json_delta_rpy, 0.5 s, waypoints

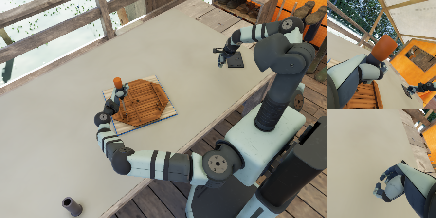R 508 -368 60, -11 31 -95, 68 -67 -30, 3, tips 14 28 91, 15 51 92, 6 36 62, -8 33 55. L 603 170 206, -24 -97 5, -97 24 1, 0, tips 29 -53 87, 17 -31 58, 5 -30 58, -8 -28 52. Base. Camera -74 531 994, 48 -39 -79, -66 -75 -4

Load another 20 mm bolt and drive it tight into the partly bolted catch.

{"right": {"position": {"x": 2.1, "y": -112.0, "z": -8.7}, "rotation": {"roll": -9.9, "pitch": -4.2, "yaw": 11.9}, "thumb": {"thumb_x": 0.0, "thumb_y": 0.1, "thumb_z": 0.1}, "index": {"index_x": 0.0, "index_y": -0.2, "index_z": 0.0}, "middle": {"middle_x": 0.0, "middle_y": 0.1, "middle_z": 0.2}, "ring": {"ring_x": 0.0, "ring_y": 0.0, "ring_z": 0.1}}, "left": {"position": {"x": 0.0, "y": -0.3, "z": 0.5}, "rotation": {"roll": 0.2, "pitch": -0.1, "yaw": 0.0}, "grip": 0.01, "thumb": {"thumb_x": -0.9, "thumb_y": -2.0, "thumb_z": -1.5}, "index": {"index_x": 1.1, "index_y": -7.9, "index_z": -11.1}, "middle": {"middle_x": 0.3, "middle_y": -9.1, "middle_z": -10.9}, "ring": {"ring_x": -0.5, "ring_y": -10.0, "ring_z": -7.9}}}
